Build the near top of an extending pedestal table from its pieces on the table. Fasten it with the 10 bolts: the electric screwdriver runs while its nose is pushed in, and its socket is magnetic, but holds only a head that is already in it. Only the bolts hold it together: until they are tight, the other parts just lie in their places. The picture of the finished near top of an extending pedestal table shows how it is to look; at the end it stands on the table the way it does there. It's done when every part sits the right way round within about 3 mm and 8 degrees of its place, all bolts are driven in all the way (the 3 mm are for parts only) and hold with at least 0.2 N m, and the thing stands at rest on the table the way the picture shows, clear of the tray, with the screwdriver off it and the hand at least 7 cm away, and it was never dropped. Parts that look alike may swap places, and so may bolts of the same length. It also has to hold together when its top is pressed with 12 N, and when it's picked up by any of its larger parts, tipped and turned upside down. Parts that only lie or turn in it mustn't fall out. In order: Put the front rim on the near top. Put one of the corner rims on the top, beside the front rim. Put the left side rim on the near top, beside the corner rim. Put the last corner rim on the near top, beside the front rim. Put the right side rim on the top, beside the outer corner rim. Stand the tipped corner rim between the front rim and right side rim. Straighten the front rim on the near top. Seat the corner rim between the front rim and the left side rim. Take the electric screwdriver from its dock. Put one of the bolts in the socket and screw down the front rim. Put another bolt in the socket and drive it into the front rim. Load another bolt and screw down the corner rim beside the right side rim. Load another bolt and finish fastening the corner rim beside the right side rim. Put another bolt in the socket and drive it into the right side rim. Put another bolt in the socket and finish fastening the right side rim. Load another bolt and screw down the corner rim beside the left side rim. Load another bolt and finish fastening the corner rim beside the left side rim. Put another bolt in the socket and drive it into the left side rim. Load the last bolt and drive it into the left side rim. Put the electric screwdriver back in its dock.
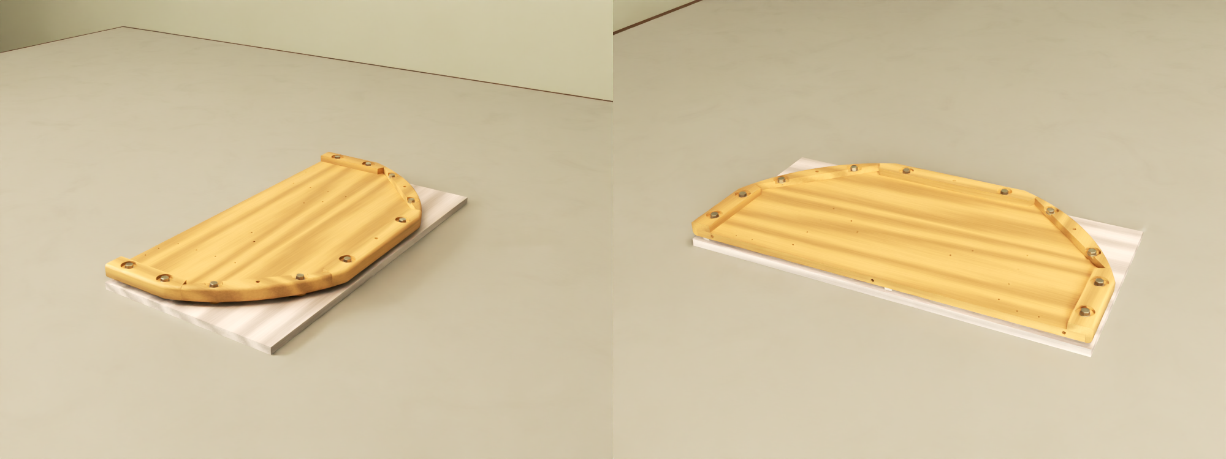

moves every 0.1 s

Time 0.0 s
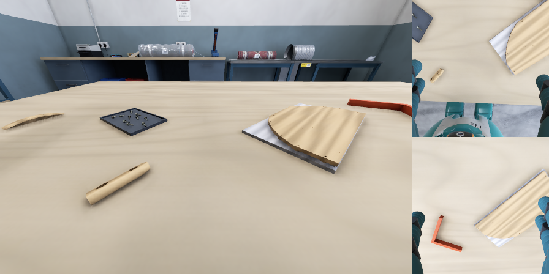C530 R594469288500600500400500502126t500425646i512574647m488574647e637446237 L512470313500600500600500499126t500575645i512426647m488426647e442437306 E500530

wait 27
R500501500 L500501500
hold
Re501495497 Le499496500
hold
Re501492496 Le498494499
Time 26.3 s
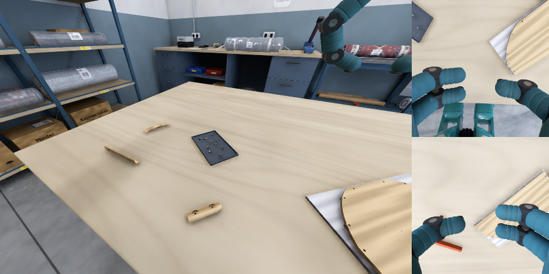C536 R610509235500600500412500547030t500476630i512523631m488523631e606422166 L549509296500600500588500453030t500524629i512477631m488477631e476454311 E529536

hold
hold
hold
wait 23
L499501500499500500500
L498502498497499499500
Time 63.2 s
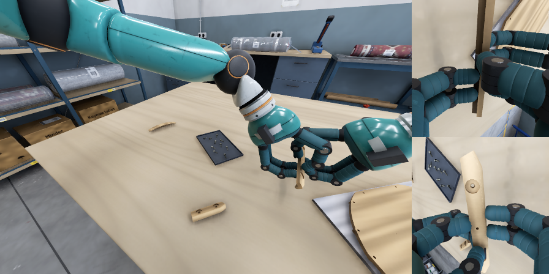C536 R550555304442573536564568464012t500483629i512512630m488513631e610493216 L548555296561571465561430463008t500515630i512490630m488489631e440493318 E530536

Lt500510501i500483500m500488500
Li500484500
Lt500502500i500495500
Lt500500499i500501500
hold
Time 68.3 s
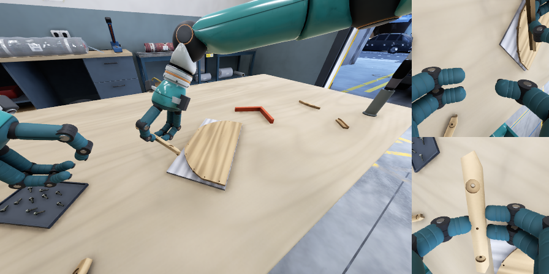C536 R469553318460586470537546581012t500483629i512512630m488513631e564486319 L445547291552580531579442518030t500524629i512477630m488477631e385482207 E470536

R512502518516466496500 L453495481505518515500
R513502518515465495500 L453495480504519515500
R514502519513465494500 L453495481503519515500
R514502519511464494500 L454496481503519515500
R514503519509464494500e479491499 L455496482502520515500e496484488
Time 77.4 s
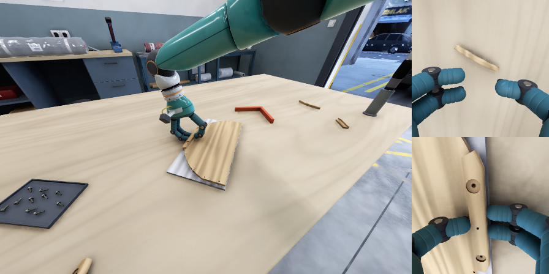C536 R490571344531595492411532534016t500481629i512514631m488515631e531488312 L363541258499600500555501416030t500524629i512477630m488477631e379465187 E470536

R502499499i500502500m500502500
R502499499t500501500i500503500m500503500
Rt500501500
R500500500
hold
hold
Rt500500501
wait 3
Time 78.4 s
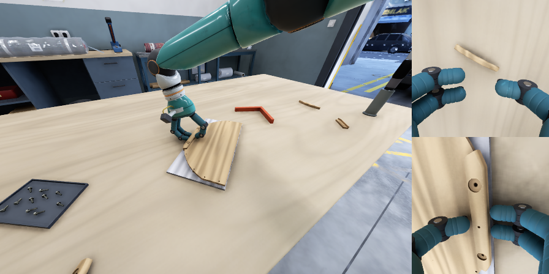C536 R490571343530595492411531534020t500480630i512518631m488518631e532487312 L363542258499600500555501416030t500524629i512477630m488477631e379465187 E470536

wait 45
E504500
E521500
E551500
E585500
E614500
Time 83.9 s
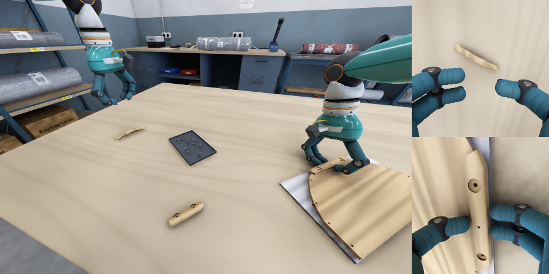C536 R582568312513595471469531590020t500480630i512518631m488518631e586484260 L435539355500600501471501404030t500524629i512477630m488477631e391462297 E519536

hold
hold
hold
hold
hold
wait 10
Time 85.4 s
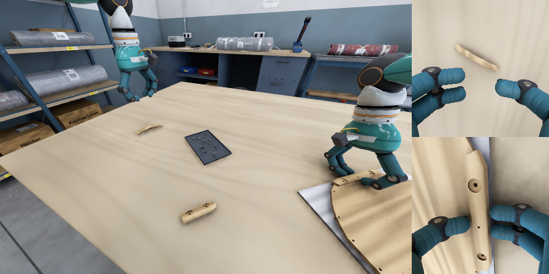C535 R592571302510595470478531592020t500480630i512518631m488518631e590488250 L450542360500600501461501408030t500524629i512477630m488477631e400465307 E526536

R500499501t500495500i500505500m500505500 L499501499500503500500
R499496503 L498502497500508500500
R499490504t500496500 L496504495500518500500
R499481502 L493505493500530500500
R500476501 L491507490500538500500
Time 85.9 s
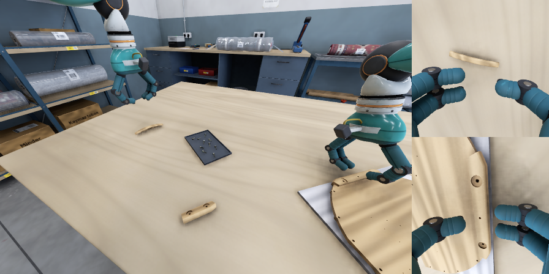C535 R592565303510595470478531592030t500476630i512523631m488523631e590485251 L447544357500600501432501427030t500524629i512477630m488477631e398466305 E526536

R501476502 L490509488500542500500
R500482502 L489509487500544500500e489496493
R499487502 L489509487500545500500
R499493501 L489509487500545500500
L488510487500545500500
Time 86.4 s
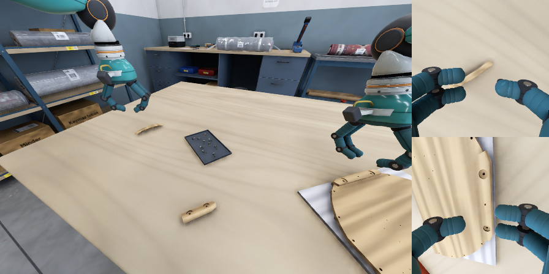C535 R591557304510595470479531593030t500476630i512523631m488523631e593480251 L441549350500600501400500503030t500524629i512477630m488477631e391465301 E526536

L488510487500544500500
L489510487500544500500
L491508489500540500500
L492507491500533500500
L494505493500525500500e497496497
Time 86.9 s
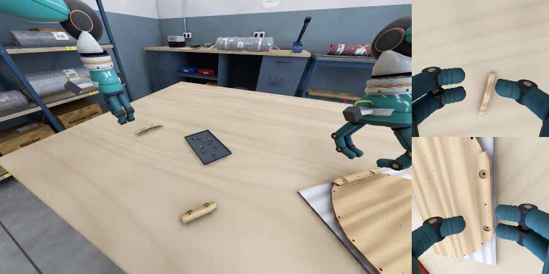C535 R592557304510595470479531592030t500476630i512523631m488523631e593480251 L436554344500600500427500569030t500524629i512477630m488477631e386465297 E526536

L497504495500516501500
L499501498500509500500
hold
hold
hold
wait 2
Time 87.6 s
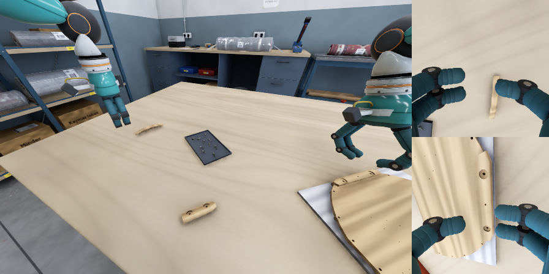C535 R591558304510595470478531592030t500476630i512523631m488523631e592480251 L436554343500600500436500577030t500524629i512477630m488477631e386464297 E526536

B503500500
B514499500
B529499500
L502502503 B539499501
B541498501
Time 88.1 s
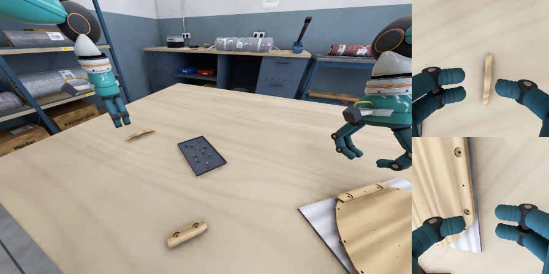C535 R592557305510595470479531593030t500476630i512523631m488523631e593480251 L437554344500600501436500577030t500524629i512477630m488477631e387464298 E526536

B532498500
B516499500
hold
hold
hold
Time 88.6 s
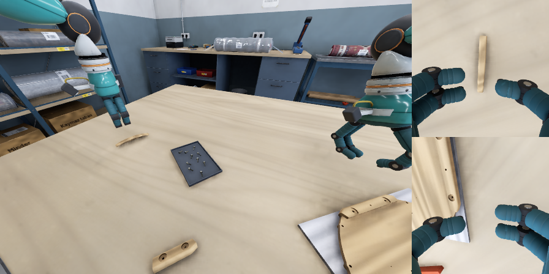C536 R593558304510595470478531592030t500476630i512523631m488523631e594481250 L437555341500600500436500576030t500524629i512477630m488477631e387465295 E526536

hold
hold
hold
hold
hold
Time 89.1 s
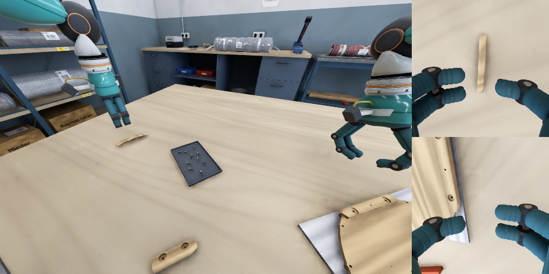C536 R593558304510595470478531592030t500476630i512523631m488523631e594481250 L437555341500600500436500576030t500524629i512477630m488477631e387465295 E526536

hold
hold
hold
hold
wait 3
L502502503
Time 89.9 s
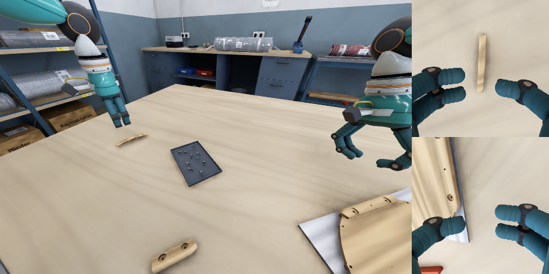C536 R593558304510595470478531592030t500476630i512523631m488523631e594481250 L437556341500600500436500576030t500524629i512477630m488477631e387465295 E526536

L504505506
L503513505
L501520501
L500519500
L501512500
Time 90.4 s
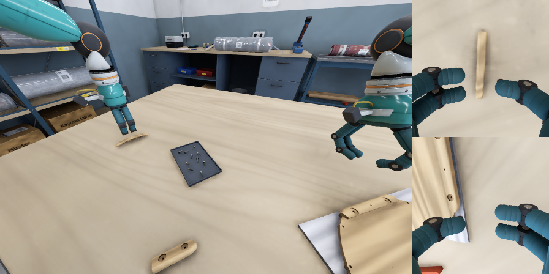C536 R593558304510595470478531592030t500476630i512523631m488523631e594481250 L438563343500600500436500576030t500524629i512477630m488477631e390469297 E526536

L500506500
hold
hold
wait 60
L500501500t500499500m500501500
L499507499i500501501
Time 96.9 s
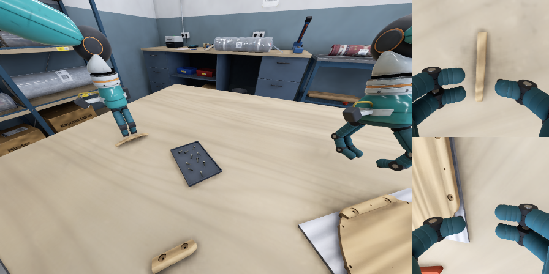C536 R593558304510595470478531592030t500476630i512523631m488523631e594481250 L438565343500600500436500576030t500524629i512477630m488478631e390470298 E526536

L497513498i500500501
L497517497t500497499i500502500m500503499
L498518498t500494498i500505498m500505498
L498515499t500492496i500507497m500507497
L499511500t500501501i500501500m500499500
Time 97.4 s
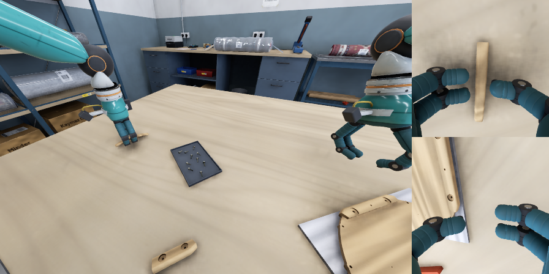C536 R593558304510595470478531592030t500476630i512523631m488523631e594481250 L437573342500600500436500577018t500517627i512482629m488483629e391475298 E526536

L500508500
L500506501i500497502m500496502
L500503501
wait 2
Lt500502501
Li500499501m500499501
Lt500495501i500504501m500504501
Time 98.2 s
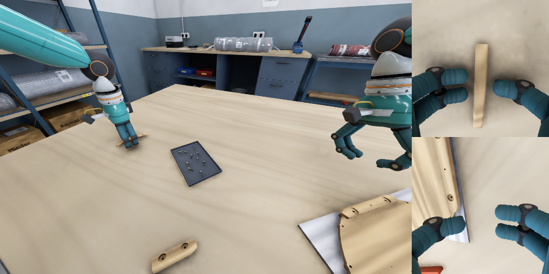C536 R593559304510595470478531592030t500476630i512523631m488523631e594481250 L437575342500600500436500576025t500521629i512480630m488480630e391476298 E526536

Lt500495500
Li500505500m500505500
L500502500t500497500i500505500m500505500
Lt500497500i500505500m500505500
Li500505500m500505500
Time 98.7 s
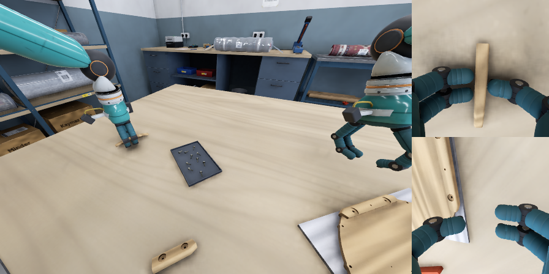C536 R593559304510595470478531592030t500476630i512523631m488523631e594481250 L437575342500600500436500576013t500516629i512486631m488486631e391476298 E526536

Lt500497500i500505500m500505500
Lt500497500i500505500m500505500
Lt500501500i500502500m500505500
Lt500500499m500501499
Lt500497498i500502499m500501499
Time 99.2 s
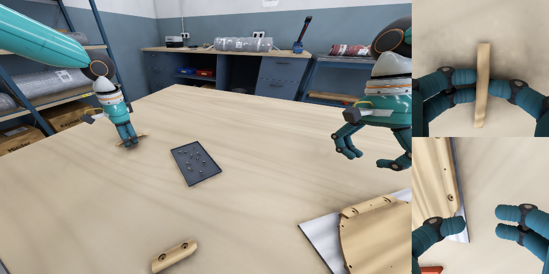C536 R593559304510595470478531592030t500476630i512523631m488523631e594481250 L437575342500600500436500577009t500516629i512489630m488490631e391476298 E526536

Lt500495497i500503498m500502498
hold
Lt500495498i500504499m500504499
Li500503499
Lm500503499
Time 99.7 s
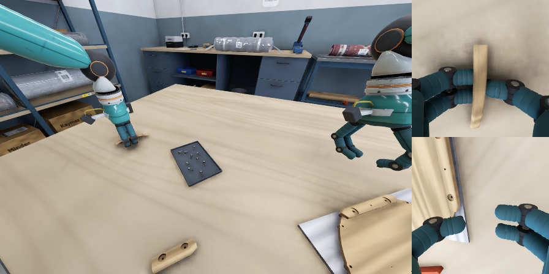C536 R593558304510595470478531592030t500476630i512523631m488523631e594481250 L437575342500600500436500577004t500512628i512491629m488491630e391476298 E526536

Li500503499m500504499
Lt500497499
L500499500
L500494500i500503499
L500487500t500496499
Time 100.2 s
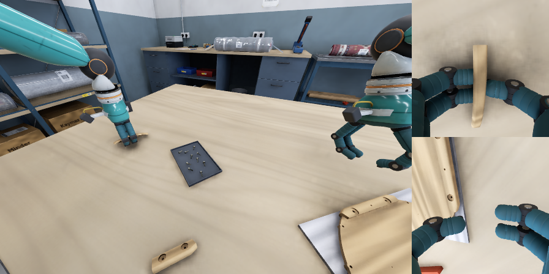C536 R593558304510595470478531592030t500476630i512523631m488523631e594481250 L437573342500600500436500577003t500511628i512491630m488492630e391476298 E526536

L500479499i500504499
L500477498m500504498
L501482499
L501489500
Li500504498
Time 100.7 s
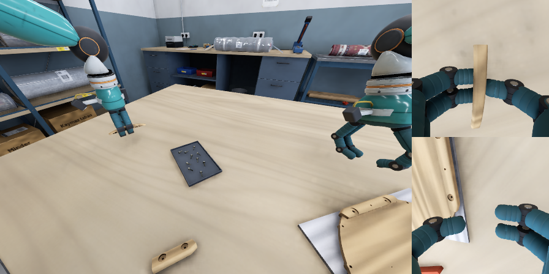C536 R593558304510595470478531592030t500476630i512523631m488523631e594481250 L437564342500600500436500576003t500511628i512492630m488492630e389470297 E526536

L500499501
hold
L500500500
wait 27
Li500505497
hold
